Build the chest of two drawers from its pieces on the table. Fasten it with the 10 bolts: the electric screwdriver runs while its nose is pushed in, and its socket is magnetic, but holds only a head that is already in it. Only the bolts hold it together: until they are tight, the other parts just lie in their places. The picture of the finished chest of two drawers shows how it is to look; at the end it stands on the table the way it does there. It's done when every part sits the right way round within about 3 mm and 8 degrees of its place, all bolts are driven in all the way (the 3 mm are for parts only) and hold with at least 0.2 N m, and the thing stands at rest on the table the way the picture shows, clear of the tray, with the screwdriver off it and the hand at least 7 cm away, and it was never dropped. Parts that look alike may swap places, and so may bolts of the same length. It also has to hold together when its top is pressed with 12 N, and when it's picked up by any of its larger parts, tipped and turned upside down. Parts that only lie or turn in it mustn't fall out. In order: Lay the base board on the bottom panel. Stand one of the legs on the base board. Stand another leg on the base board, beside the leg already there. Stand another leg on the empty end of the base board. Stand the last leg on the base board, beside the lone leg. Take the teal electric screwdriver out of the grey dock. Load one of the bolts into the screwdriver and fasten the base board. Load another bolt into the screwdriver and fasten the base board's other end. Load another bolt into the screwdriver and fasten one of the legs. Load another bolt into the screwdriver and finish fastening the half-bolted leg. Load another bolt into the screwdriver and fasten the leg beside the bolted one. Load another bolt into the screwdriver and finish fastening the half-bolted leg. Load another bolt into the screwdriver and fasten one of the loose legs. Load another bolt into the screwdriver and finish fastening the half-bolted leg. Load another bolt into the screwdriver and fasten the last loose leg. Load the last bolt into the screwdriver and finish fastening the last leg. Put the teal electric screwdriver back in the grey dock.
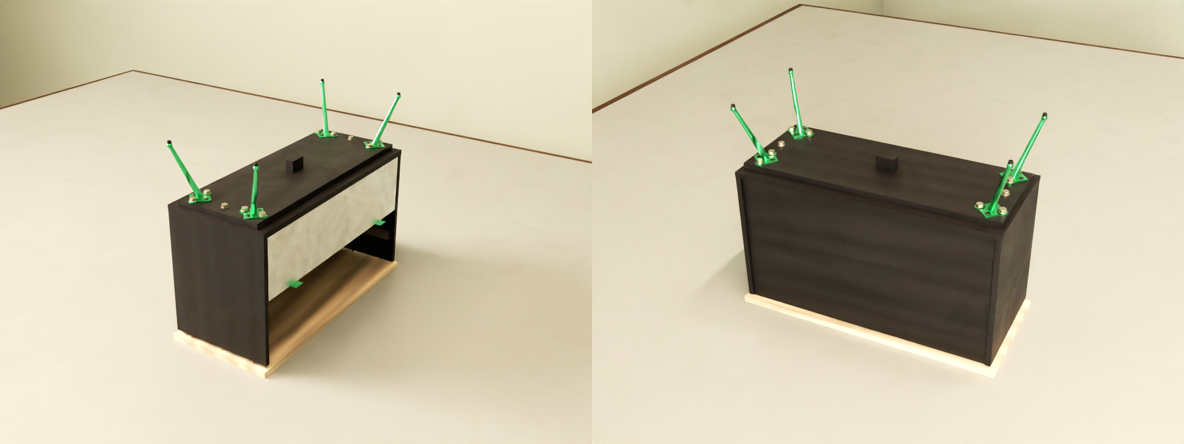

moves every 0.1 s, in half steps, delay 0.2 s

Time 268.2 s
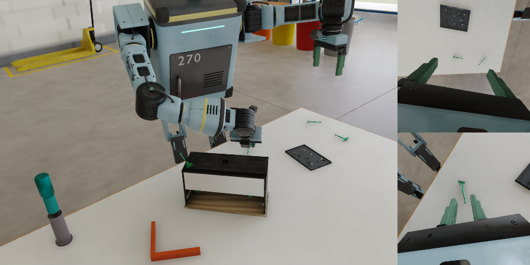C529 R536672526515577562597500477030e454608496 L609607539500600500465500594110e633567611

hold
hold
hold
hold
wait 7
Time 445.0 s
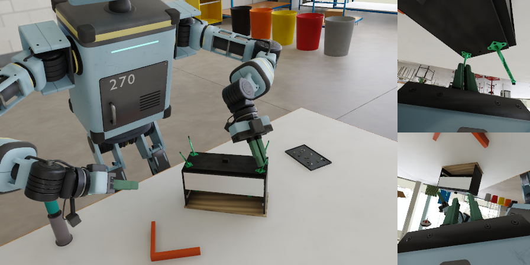C529 R450633419569550552428542555022e345588425 L536639441525576439590504543004e554591545

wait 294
L500502500500500500518
hold
hold
hold
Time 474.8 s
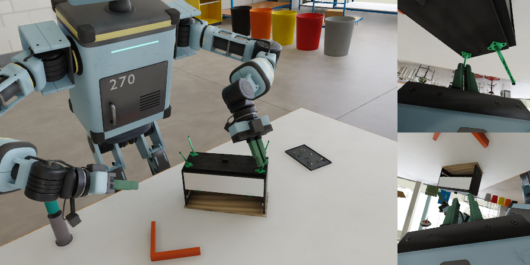C529 R450633419569550552428542556022e345588425 L536639441525576439590504543019e554592545

hold
L497494503
L494486507
L492478517
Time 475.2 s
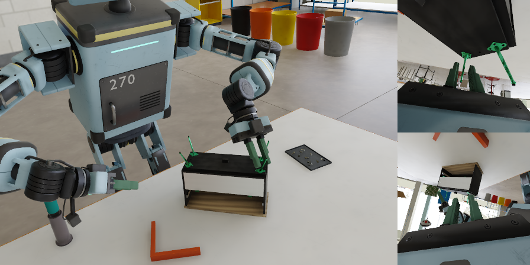C529 R450633419569550552428542555022e345588425 L536639442525576439590504543022e554591545

L490470527
L490470527
L491476521
L494488511
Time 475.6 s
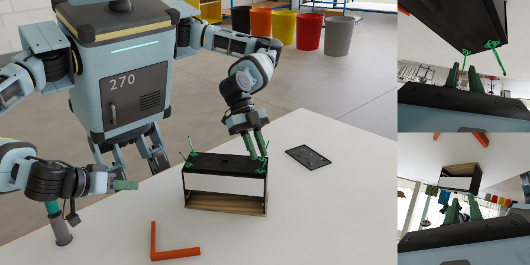C529 R450633419569550552428542555022e345588425 L534633446525575439590504543022e556589548

L497496503
hold
L500500500
hold
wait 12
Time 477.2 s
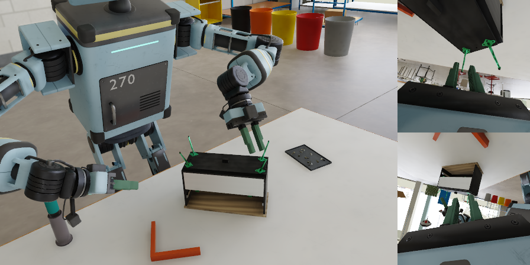C529 R450633419569550552428542555022e345588425 L533631448525576439590504543022e557588548

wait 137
R500496500
R500490498
R500476498
R500458500
R500444500
R498438502
